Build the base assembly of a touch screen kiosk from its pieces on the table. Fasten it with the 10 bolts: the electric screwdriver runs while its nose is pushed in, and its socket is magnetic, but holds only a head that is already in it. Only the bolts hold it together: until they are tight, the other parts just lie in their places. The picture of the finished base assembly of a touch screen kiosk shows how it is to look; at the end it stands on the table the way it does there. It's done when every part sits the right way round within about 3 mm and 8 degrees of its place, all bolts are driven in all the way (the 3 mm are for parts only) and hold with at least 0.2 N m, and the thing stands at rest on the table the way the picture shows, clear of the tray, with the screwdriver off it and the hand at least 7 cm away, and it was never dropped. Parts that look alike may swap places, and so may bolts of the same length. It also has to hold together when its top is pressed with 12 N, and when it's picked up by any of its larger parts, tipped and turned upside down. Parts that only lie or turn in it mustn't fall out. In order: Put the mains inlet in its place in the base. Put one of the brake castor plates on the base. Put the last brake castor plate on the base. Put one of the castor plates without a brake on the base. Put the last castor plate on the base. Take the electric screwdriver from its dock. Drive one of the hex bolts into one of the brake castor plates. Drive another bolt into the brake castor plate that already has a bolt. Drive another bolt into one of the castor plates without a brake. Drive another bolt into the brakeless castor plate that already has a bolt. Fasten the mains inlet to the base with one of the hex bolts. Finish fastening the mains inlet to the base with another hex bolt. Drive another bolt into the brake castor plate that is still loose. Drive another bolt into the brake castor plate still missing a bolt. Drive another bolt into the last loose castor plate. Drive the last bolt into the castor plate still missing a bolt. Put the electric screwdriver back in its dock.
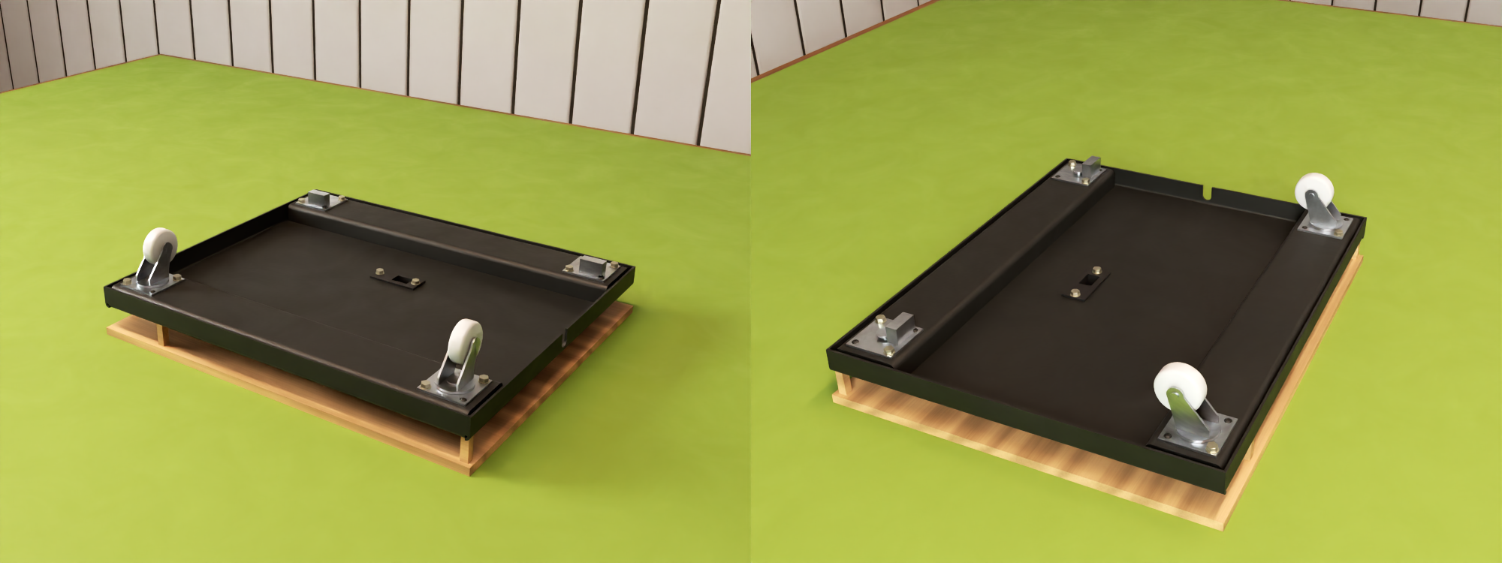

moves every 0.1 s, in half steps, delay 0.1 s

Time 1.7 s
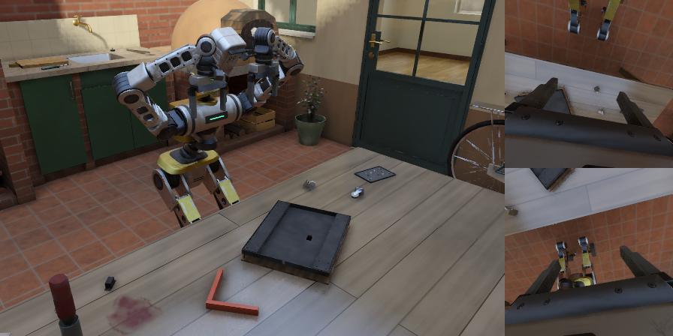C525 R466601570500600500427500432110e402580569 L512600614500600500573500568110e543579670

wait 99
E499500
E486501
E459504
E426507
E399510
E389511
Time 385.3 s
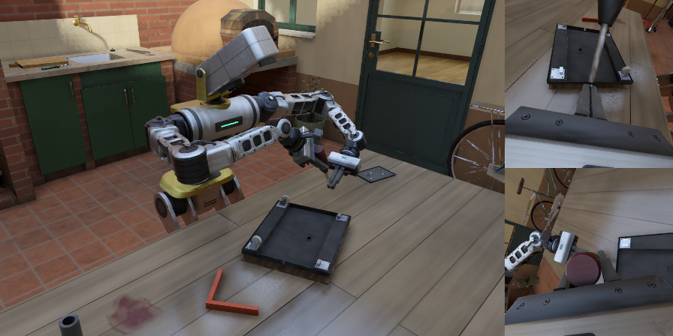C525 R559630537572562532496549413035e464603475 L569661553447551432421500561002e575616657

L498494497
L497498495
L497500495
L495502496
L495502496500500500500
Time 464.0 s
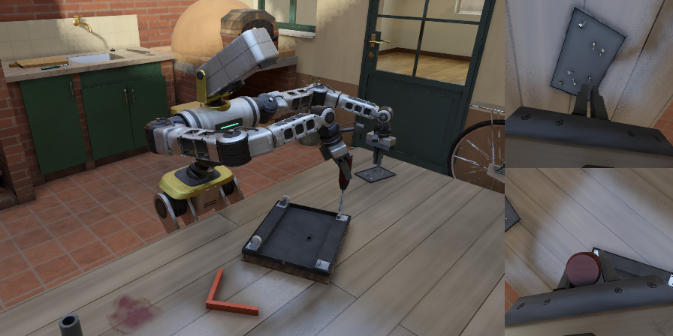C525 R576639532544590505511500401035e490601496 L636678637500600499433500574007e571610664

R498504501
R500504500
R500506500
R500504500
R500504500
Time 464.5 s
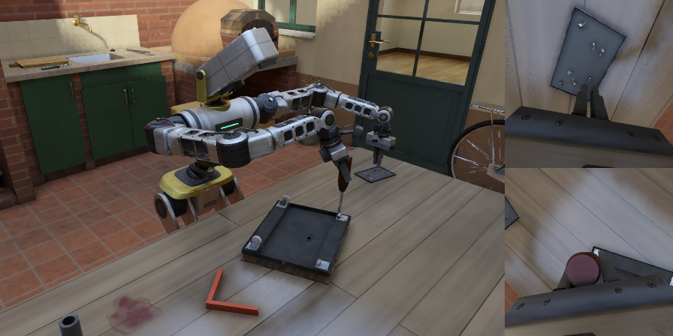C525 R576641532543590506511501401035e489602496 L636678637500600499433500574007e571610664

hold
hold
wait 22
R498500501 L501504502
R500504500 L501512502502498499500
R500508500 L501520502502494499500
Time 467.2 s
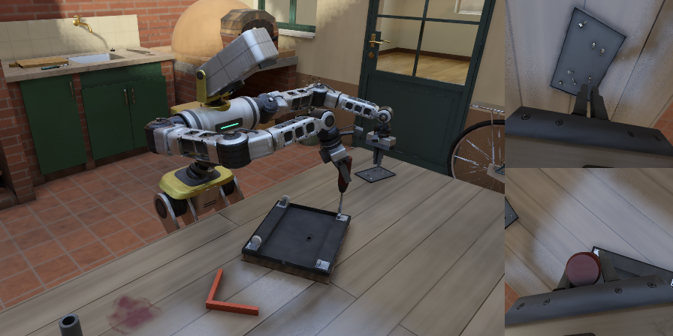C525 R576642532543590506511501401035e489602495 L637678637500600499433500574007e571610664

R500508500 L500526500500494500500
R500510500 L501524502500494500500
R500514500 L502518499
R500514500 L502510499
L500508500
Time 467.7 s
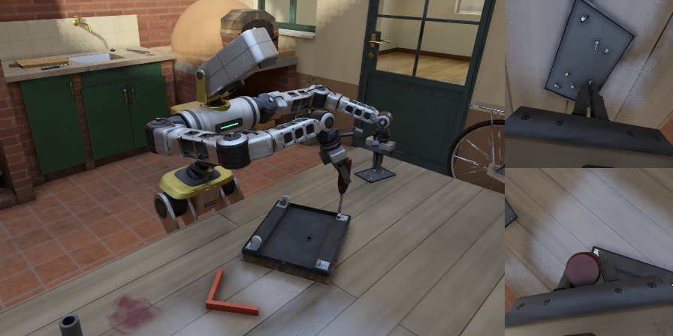C525 R576643532543590506511501401035e489603495 L637684638500600500430500571007e571612663

L500506500500500500503
L502504499500500500503
R500510500 L501500497500500500497
L499500498
R500512500 L497502499
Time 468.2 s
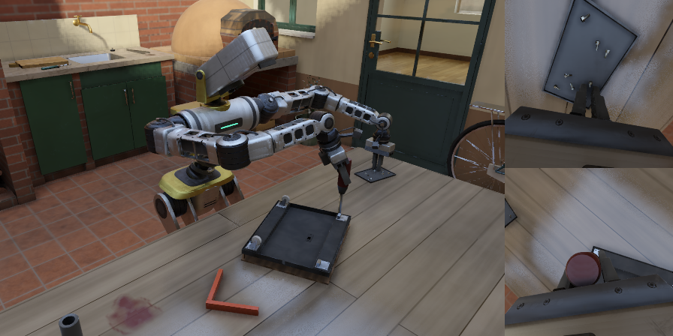C525 R576643532543590506511501401035e489603495 L637685638500600500430500571006e572612663

L497502499
L498502497
L497502495
L496502493
L497502495
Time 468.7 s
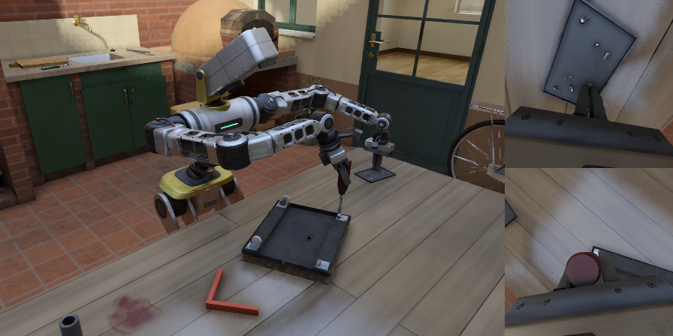C525 R576644532543590506511501401035e489603495 L636685637500600500430500571004e571612663

L498502497500500500495
R500512500
hold
hold
hold
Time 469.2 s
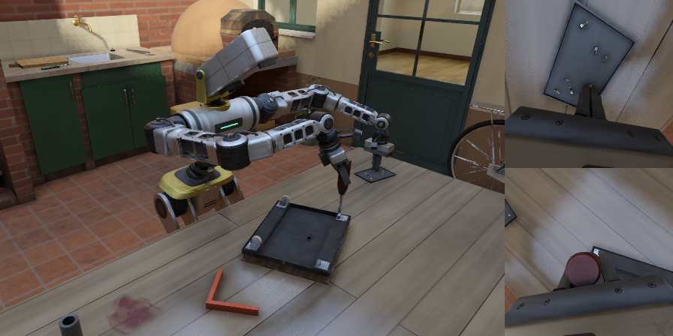C525 R576644532544590506511501401035e489604495 L635685636500600500430500571002e571612663

hold
hold
R500512500
hold
hold
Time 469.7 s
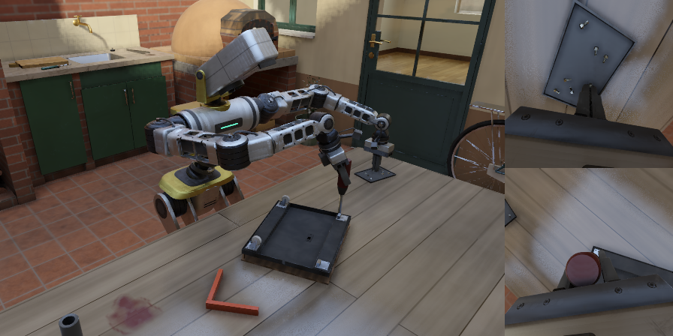C525 R576644532544590506511501401035e489604495 L635685636500600500430500571002e571612663

hold
hold
hold
hold
R503510501
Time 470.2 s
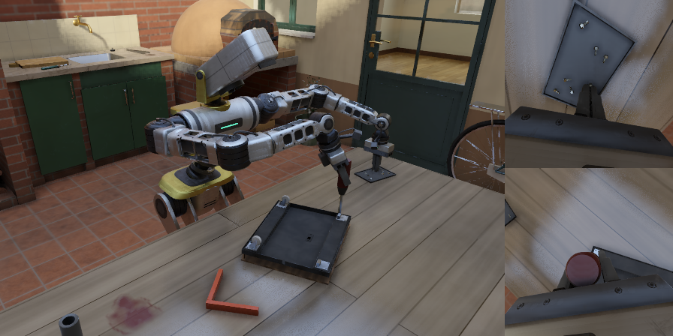C525 R576644532544590506511501401035e489604495 L635685636500600500430500571002e571612663

hold
hold
R500510500
R500510500500500500500
hold
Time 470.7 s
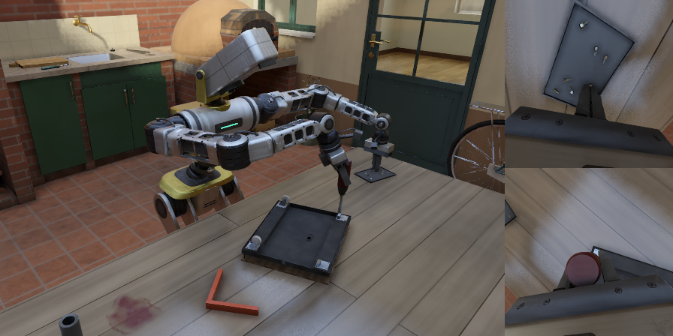C525 R576644532543590506511501401035e489604495 L635685636500600500430500571002e571612663

hold
hold
hold
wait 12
L502500499
R500506500 L502488499
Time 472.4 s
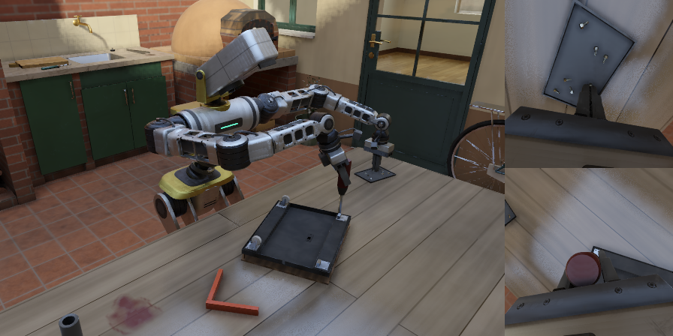C525 R576644532543590505511501401035e489604495 L635685636500600500430500571002e571612663

R500500500 L497476495498500501500
R500490500 L476470473491498508500
R500480500 L454472444483498514500
R499450503 L440478425479498518500
R494426509504502495500 L431482418475496521500
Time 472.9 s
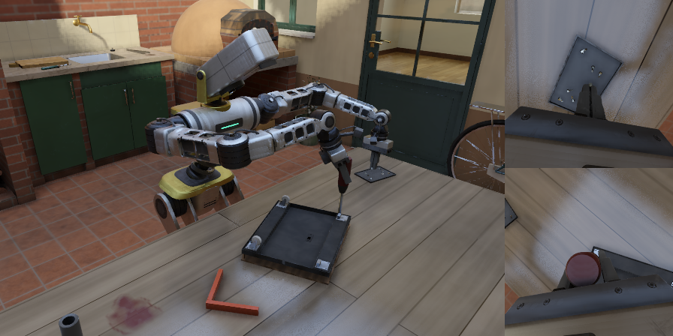C525 R576641532543590506511501401035e489603495 L629679628494599492429501571002e570610665

R474444512522514483500 L431486414474494522500
R448472512543524470500 L432486413474496522500
R435490510554526465500 L429484412474496522500
R435494513555522467500 L429482415474496522500
R449496514544516476500 L432482416474496522500
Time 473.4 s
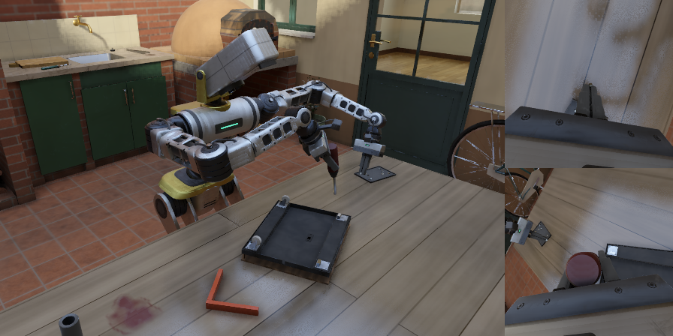C525 R565631535563574523498531405035e477605483 L610675605475592468426503567002e569608666

R466496510531510485500 L432480413475496523500
R483498506515504493500 L434480412476496522500
L433480410476496522500
R500498500 L432482413475496523500
L431482414474496522500
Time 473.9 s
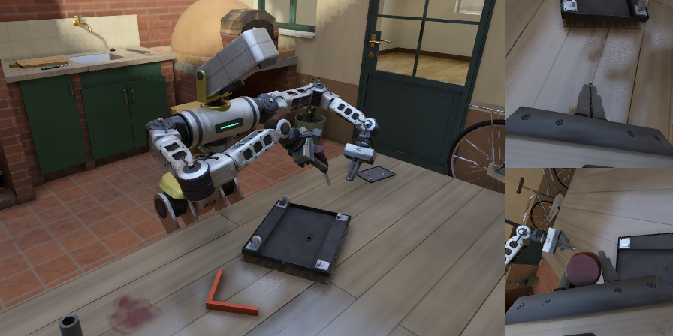C525 R559630537572562532496548413035e466615475 L592669581459575448423502563002e570610665

R500498500502500499500 L430482417475498521500
L432482420476498522500
L441486426480498520500
L451492439485498514500
L467494457493498507500
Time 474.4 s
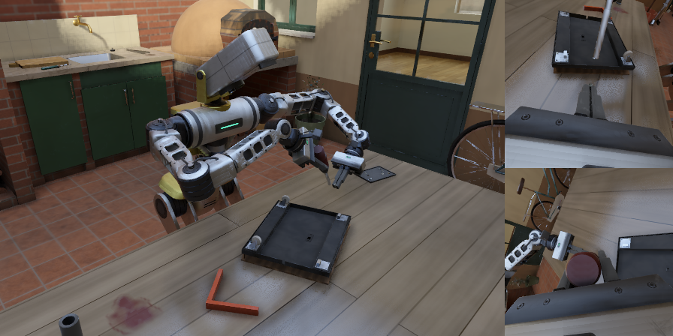C525 R559630537572562532497549413035e466615475 L574665560448554434421500561002e573615660

L481496474
L492498488
hold
hold
hold
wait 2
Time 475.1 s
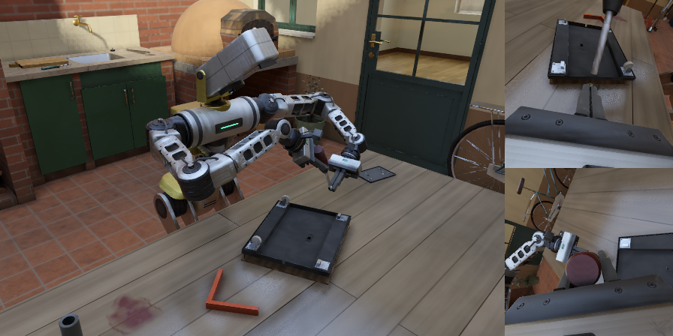C525 R559630537572562532497549413035e466615475 L571664555448552432421500561002e575618658

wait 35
L497498499
L496492498499502498500
L496486493
L496486493
L496488493
L495490496
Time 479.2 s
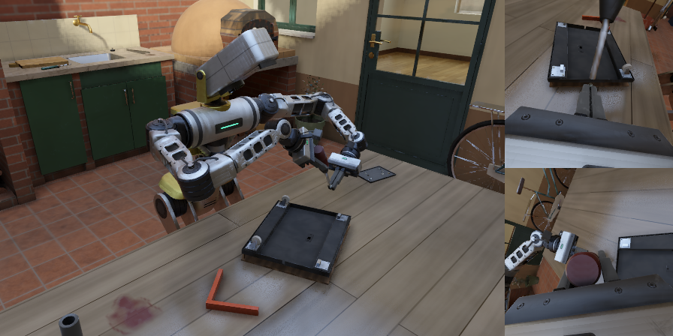C525 R559630537572562532497549413035e466615475 L570663554448552432421500562002e575618657

L495492496
L498492497
hold
L498498497
L497500495
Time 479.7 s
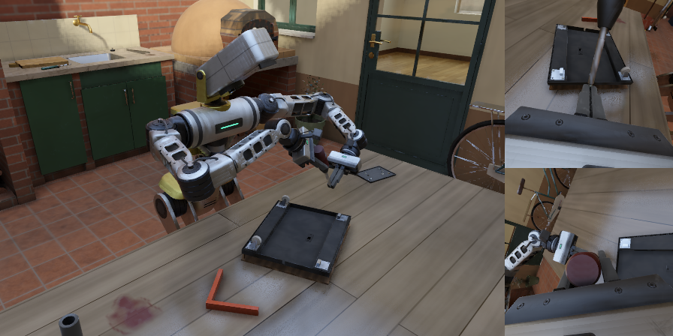C525 R559630537572562532497549413035e466615475 L569660553448552433421500562002e575618657

L497500495
L496500498502500499500
L497500499511500491500
L499498503522500483500
L502494503528500480500e510492486
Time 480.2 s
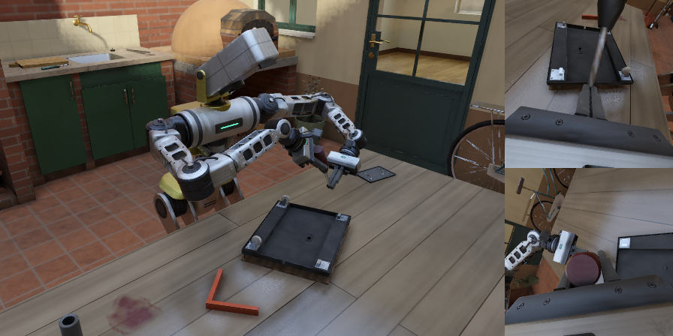C525 R559630537572562532496549413035e466615475 L569661552449556435421500562002e576618657

L502492503524500482500
L501494502514500489500
hold
hold
hold
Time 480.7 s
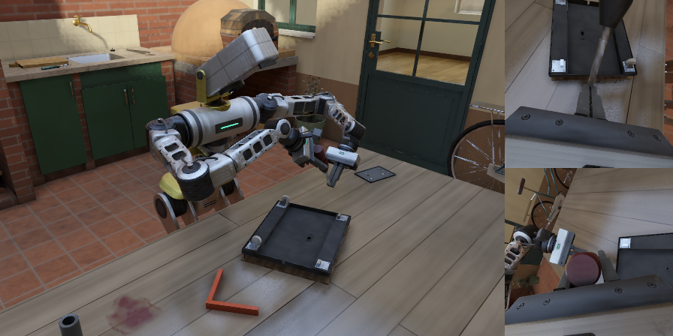C525 R559630537572562532497549413035e465615475 L569660553458572446421500562002e577617654

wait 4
R500502500504512507500 L499496498
R501504497515536519500 L501494497
R501504497523558533500
R501506497530572540500
R498506497534580545500
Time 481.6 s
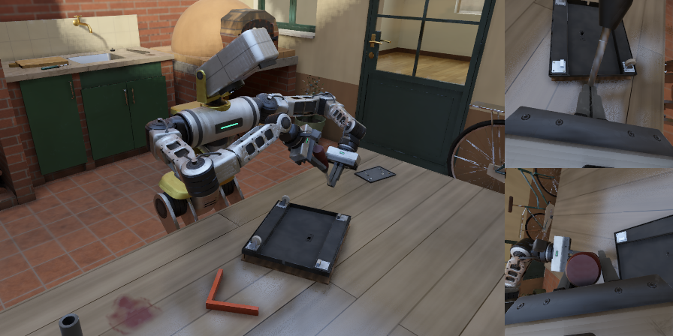C525 R559630536570568522470555422035e470612477 L569660553457572446421500562002e578617653

R495504496535584547500
R493504497531578542500
R494504499527564535500
R496502500518544524500 L500498500
R497500502508522512500
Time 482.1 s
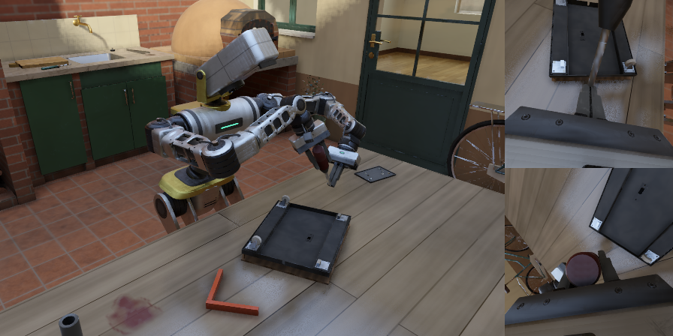C525 R558631535547588503413546482035e482604487 L569660553457572446421500562002e578617653

R498500501
L500500500
hold
hold
hold
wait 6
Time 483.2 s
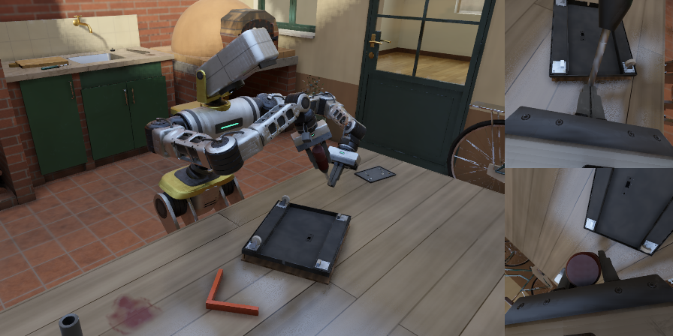C525 R557631535543591502410542492035e483603488 L569660553457572445421500562001e578617654

hold
hold
hold
hold
hold
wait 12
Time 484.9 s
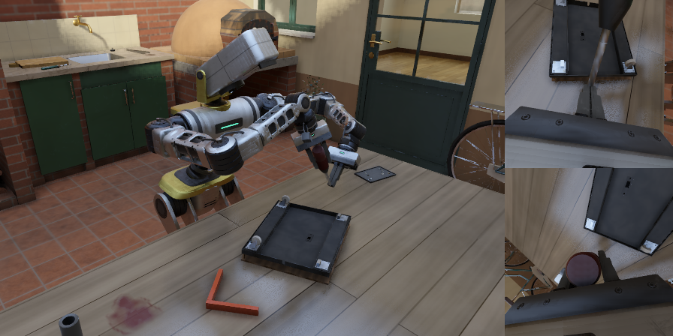C525 R557631535542591502410542492035e483603488 L569660553457572445421500562001e578617654

hold
hold
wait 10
L500500500500500500514
hold
hold
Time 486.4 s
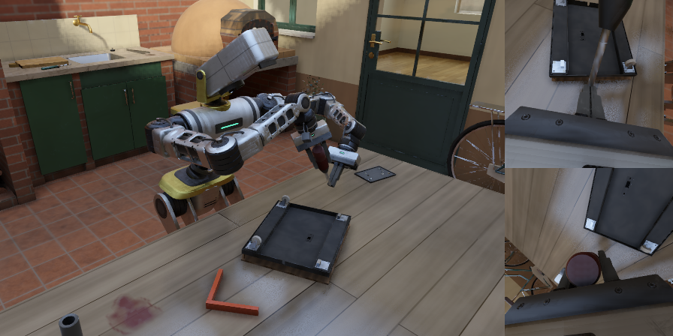C525 R557631535542591502410542492035e483603488 L569660553457572445421500562006e578617654

hold
hold
L505500508
L514498517500498500496
R494492499500498500500 L530502535510488505500
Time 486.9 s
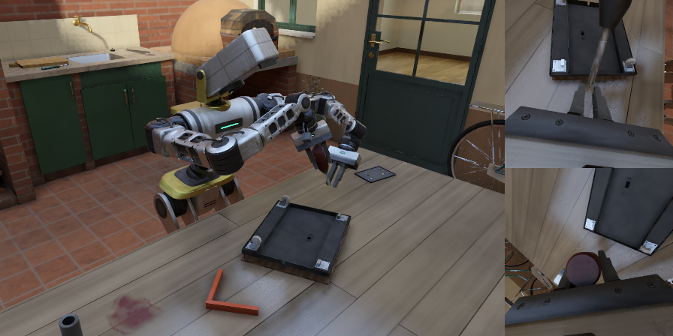C525 R557632535542591501410542492035e483603489 L570660554457572445421500561015e577617654

R487484499496494500500 L548510552523476509500
R465486513481476503500 L561518565532464513500
R441494533463456505500e502478506 L564522573539454516500
R429500545455444508500 L565524575540450515500
R427500549454440510500 L566522574539450513503
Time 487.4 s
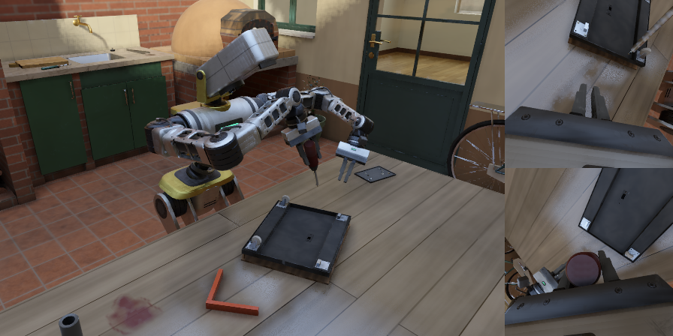C525 R548630540540591494414536464035e483600489 L584663570465581453408478532011e574613660

R427500549454440513500e512452526 L569520574538448511500
R429502548455442515500e509436532 L570520576537446510497
R444516538465454513500 L569522574536444508500
R462532527476468511500 L568522573535444506500
R481536512487484506500 L570520572533442503500
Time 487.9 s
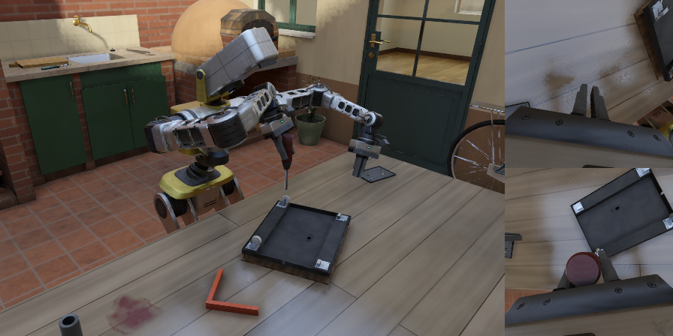C525 R531632551537590478442504419035e485588495 L603669590476592468409467474008e571611663

R493530504 L569520574532442501500
R499516498 L569520577529440498500
L570520579528440496500
R500498500 L571516581526440495500
L567514576523442495500
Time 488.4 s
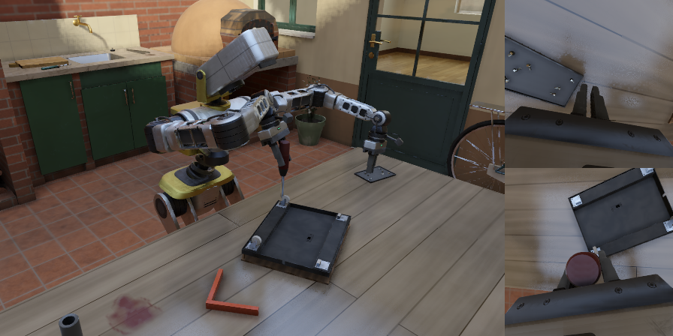C525 R530638552537590476445500416035e487589497 L622674611489598485439481423008e571611663

L562514567521446491500
L554512558518452491500
L541510545513464491500
L529508531508476495500
L515504516505488497500
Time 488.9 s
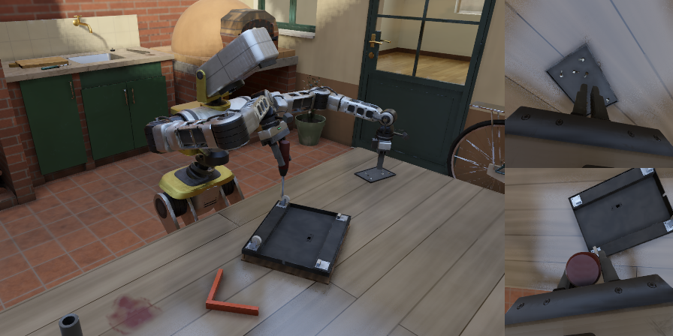C525 R530638552537590476445500416035e487589497 L636678627499600498477498403008e573613661

L506500506
hold
hold
L499500498
hold
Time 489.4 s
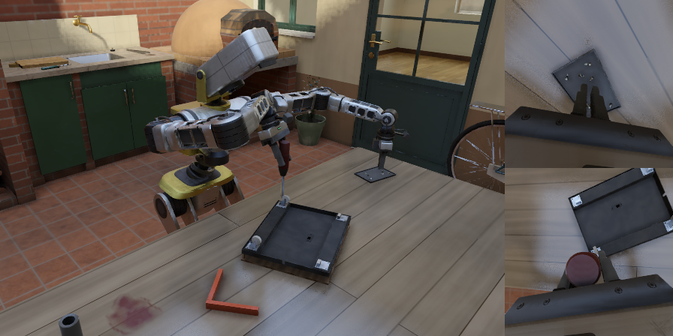C525 R530638552537590476445500416035e487589497 L638678628500600500480500402008e574613660

hold
hold
hold
hold
L500500500500498500500
hold
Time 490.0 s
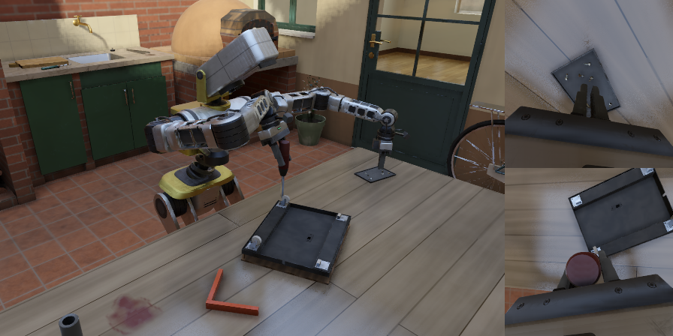C525 R530638552537590476445500416035e487589497 L637678628500600500480500402008e574613660

hold
hold
hold
hold
hold
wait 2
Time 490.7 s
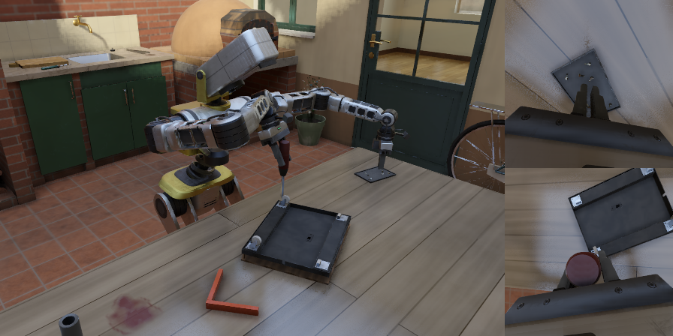C525 R530638552537590476445500416035e487589497 L638678628500600500481500402008e574613660

hold
hold
hold
hold
hold
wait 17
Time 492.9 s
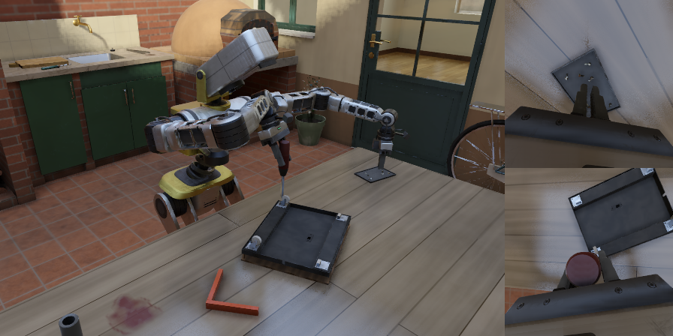C525 R530638552537590476445500416035e487589497 L638678628500600500481500402008e574613660

hold
hold
hold
hold
hold
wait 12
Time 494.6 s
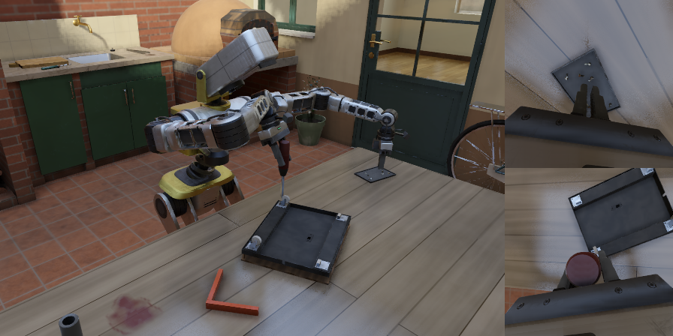C525 R530638552537590476445500416035e487589497 L638678628500600500481500402008e574613660

hold
hold
hold
hold
hold
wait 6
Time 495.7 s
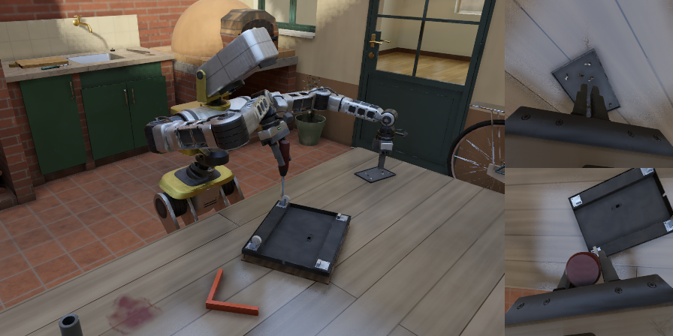C525 R530638552537590476445500416035e487589497 L638678628500600500481500402008e574613660

hold
hold
hold
hold
hold
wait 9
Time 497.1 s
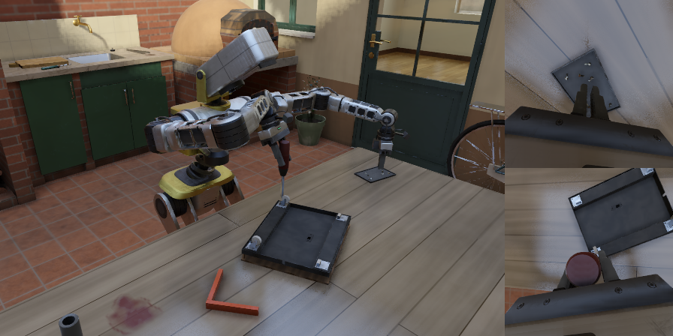C525 R530638552537590476445500416035e487589497 L638678628500600500481500402008e574613660

hold
hold
hold
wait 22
R497502499
R494506499
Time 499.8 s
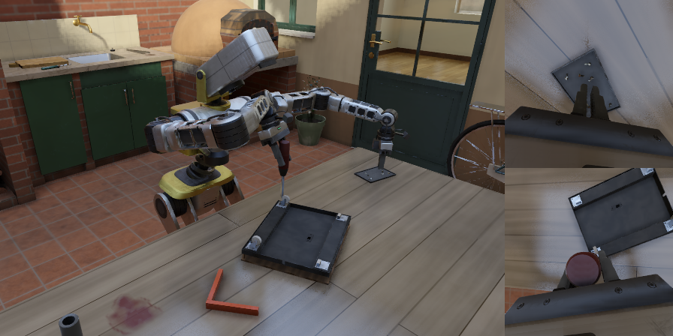C525 R530638552537590476445500416035e487589497 L638678628500600500481500402008e574613660

R492508498
R494508499
R497506499
R499506498
R499506498
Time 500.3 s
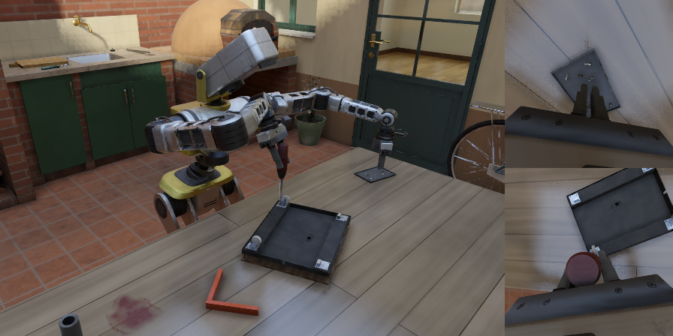C525 R528640552537590476445500416035e487590496 L638678628500600500481500402008e574613660

R500504500
R500504500
R500506500
hold
hold
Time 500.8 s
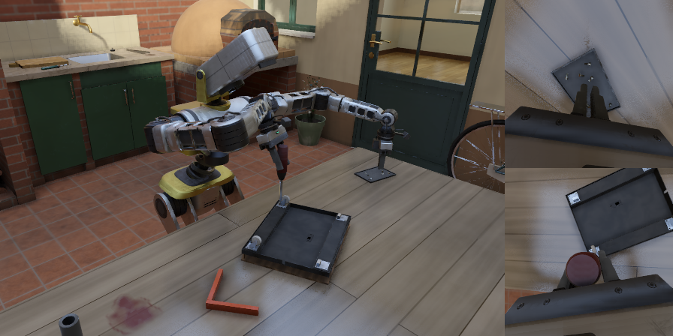C525 R528641551537590476445500416035e487591496 L637678628500600500481500402008e574613660

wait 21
R500502500
hold
R500502500
hold
R503502501
R504502502
R502502503
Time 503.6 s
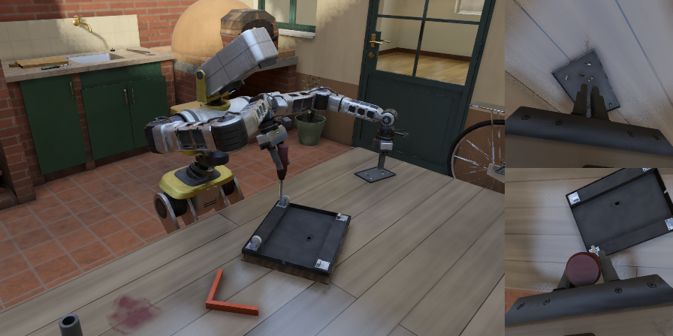C525 R528641551536590476445500416035e487591496 L637678628500600500481500402008e574613660

R498502504
R497502502
R496504500503498501500
R496504498
R498504497
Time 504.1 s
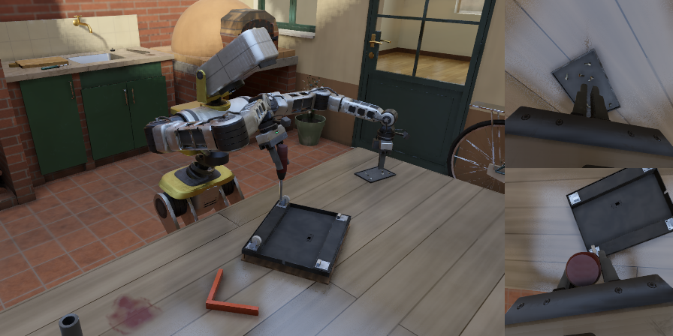C525 R528641552537590476446500416035e487591496 L638678628500600500481500402008e574613660

R501500494
R502498496
R503496498
R504496500
R504498502
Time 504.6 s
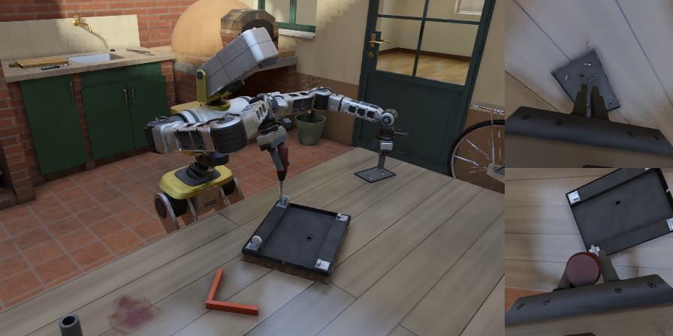C525 R529642551536590478446501416035e486592495 L638678628500600500481500402008e574613660

hold
R501500502
R498500501
hold
R497500499499500498500
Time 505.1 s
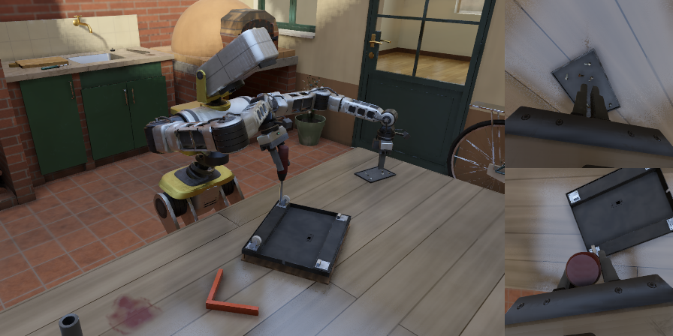C525 R529642551536590477446500416035e487592496 L638678628500600500481500402008e574613660

hold
hold
R500498500
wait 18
R500500500 L500502500500498500500
R500502500 L500504500500494500500
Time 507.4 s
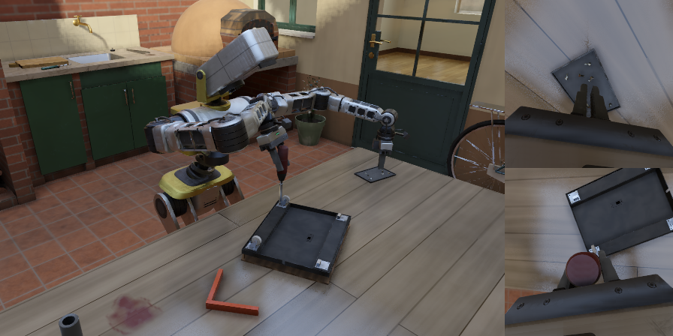C525 R528642551537590477446500416035e487591495 L638678628500600500481500402008e574613660

R500506500 L499510498500488500500
R500508500 L500516496500480500500
R500512500 L500520496500476500500
R502514499 L500522496500476500500
R501514497 L500520496500482500500
